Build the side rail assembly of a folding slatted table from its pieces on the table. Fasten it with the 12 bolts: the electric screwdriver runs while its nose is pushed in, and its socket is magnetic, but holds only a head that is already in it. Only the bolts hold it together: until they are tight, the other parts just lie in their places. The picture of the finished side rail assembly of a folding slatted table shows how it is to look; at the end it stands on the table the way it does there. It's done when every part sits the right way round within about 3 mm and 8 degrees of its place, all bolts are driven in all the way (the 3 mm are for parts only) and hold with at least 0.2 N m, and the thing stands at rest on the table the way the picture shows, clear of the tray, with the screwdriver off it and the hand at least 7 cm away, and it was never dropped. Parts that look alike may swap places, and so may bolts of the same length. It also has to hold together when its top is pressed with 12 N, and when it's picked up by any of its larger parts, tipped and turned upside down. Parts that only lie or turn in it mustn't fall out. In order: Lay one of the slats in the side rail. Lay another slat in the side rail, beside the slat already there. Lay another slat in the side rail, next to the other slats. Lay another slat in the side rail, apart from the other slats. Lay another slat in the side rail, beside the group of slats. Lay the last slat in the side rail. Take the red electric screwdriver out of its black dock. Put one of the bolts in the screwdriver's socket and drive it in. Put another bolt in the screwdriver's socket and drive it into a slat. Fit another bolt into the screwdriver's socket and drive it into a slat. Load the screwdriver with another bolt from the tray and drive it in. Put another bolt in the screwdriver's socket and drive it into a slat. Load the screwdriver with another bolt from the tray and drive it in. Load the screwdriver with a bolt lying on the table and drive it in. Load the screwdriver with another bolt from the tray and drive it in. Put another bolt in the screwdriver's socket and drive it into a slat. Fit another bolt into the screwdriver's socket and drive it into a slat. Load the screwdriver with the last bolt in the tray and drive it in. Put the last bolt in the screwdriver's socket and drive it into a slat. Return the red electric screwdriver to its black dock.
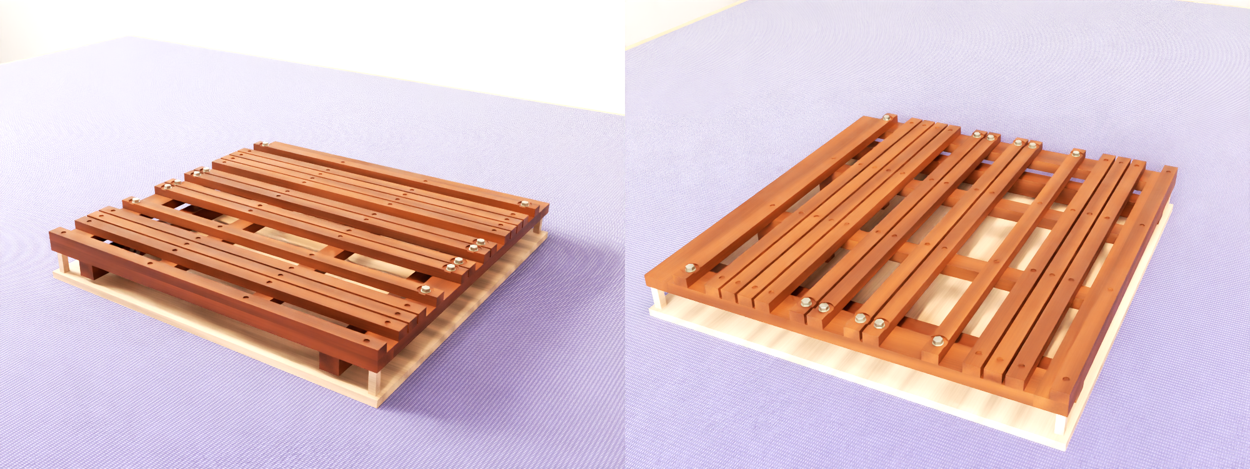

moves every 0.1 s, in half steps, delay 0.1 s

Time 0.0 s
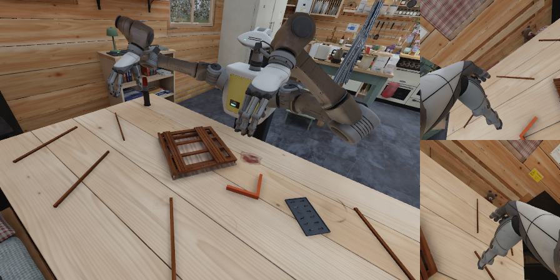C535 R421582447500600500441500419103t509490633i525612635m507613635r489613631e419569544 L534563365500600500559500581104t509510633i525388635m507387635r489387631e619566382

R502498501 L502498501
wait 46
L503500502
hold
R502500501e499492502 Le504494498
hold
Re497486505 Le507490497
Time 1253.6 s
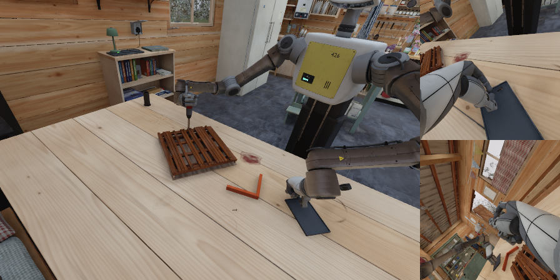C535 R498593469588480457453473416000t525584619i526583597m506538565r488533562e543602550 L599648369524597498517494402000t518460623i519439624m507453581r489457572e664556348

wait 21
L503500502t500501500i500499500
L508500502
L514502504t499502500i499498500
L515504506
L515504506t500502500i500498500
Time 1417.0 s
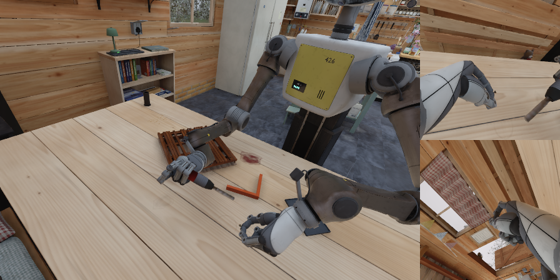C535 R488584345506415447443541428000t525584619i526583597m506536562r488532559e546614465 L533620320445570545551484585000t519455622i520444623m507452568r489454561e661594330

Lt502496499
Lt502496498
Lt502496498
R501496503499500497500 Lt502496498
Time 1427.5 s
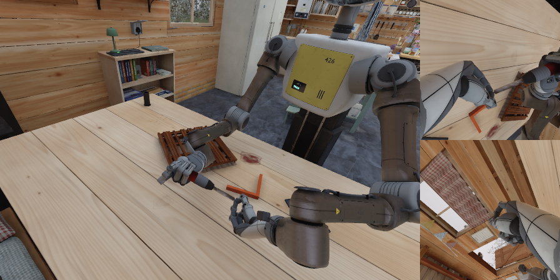C535 R488584345506415447444541428000t525584619i526583597m506536562r488532559e546614465 L532621343483512598542411518000t519455622i520444623m507452569r489454561e635595332

L499500502513508498500t502493497i501507496
Lt503493497i502508496m500499499r500500499
Lt503493497
Lt502493497r500499498
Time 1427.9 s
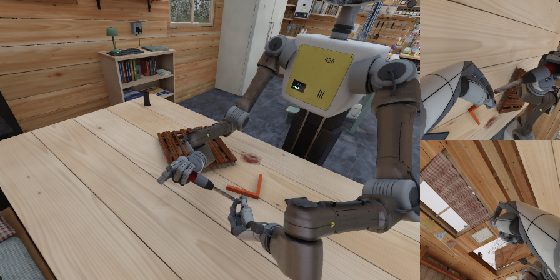C535 R488584345506415447444541428000t525584619i526583597m506536562r488532559e545614465 L531621343488503599542409508000t519455622i520444623m507452569r489454562e631594333

Lt503493497m500500499
Lt502493497i500508495
Lt502493497
Lt503494497i501507496
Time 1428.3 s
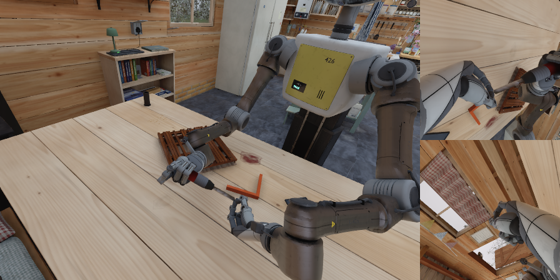C535 R488584345506415447444540428000t525584619i526583597m506536562r488532559e545614465 L532621343488503599542409508000t519455623i520444623m507452568r489453560e631594333

L502498504t502495498i501505497
L504496505t502496498i501504497
L505498503t502497498i501503498m500500501r500501501
L506500501t502497499m500500502r500501502
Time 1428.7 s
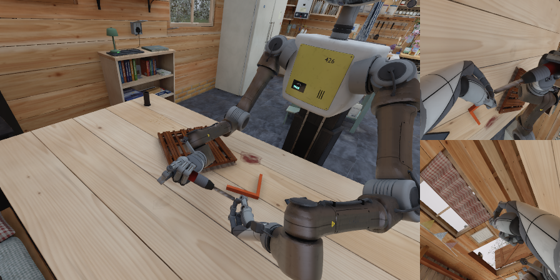C535 R488584345506415448444541428000t525584619i526583597m506536562r488532559e546614465 L532621343488503599542409508000t519455622i520444623m507452568r489453560e631594333

L508500502t501498499i500502499m500501503
L508500502m500501503r500501502
L509502501t501498499r500501502
L512502500t501498499m500500502r500501502
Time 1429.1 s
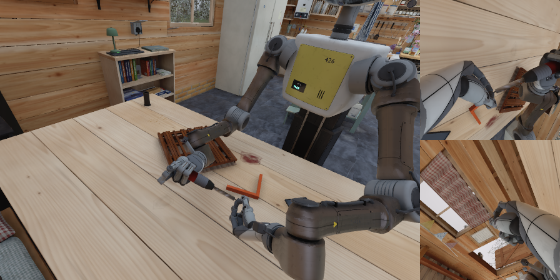C535 R488584345506415447444541428000t525584619i526583597m506536562r488532559e545614465 L533622343488503599542409508000t519455622i520443623m507453571r489455563e632595333

L512502500t501498499m500500502r500500502
L512502500i500501500
L509502501m500500502r500500501
hold
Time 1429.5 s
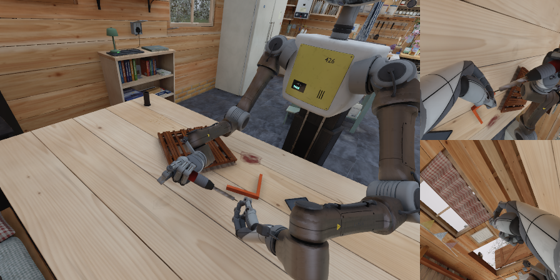C535 R488584345506415447444541428000t525584619i526583597m506536562r488532559e545614465 L535623343488503599542409508000t519455622i520444623m507453573r489455565e634595332

Lr500501501
hold
hold
hold
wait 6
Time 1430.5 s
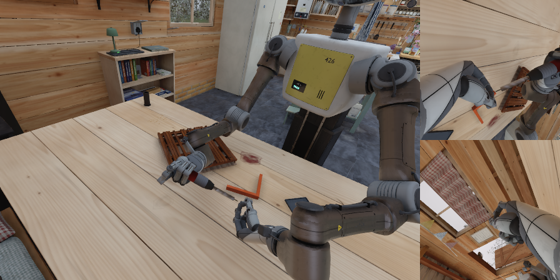C535 R488584345506415447444541428000t525584619i526583597m506536562r488532559e545614465 L535623343488503599542409508000t519454622i520443623m507453574r489456566e634595333

hold
hold
hold
hold
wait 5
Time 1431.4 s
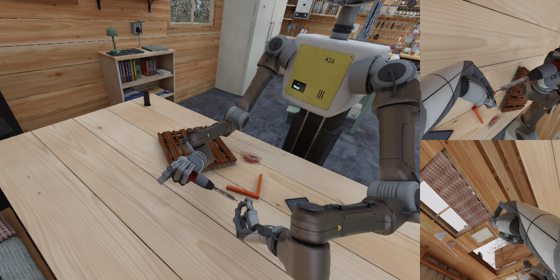C535 R488584345506415447444541428000t525584619i526583597m506536562r488532559e545614465 L536623343488503599542409508000t519454622i520443623m507453574r489456566e634595333

hold
hold
hold
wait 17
R492492505
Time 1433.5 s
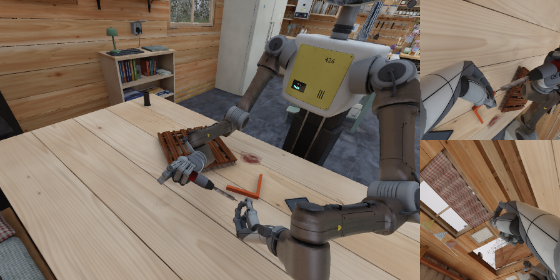C535 R488584345506415447444541428000t525584619i526583597m506536562r488532559e545614465 L536623343488503599542409508000t519454622i520443623m507453574r489456566e634595333

R483486509 L500498504
R475482518 L496500511
R472480527502500501500 L487504522
R479480543503500507500 L475502538492504502500
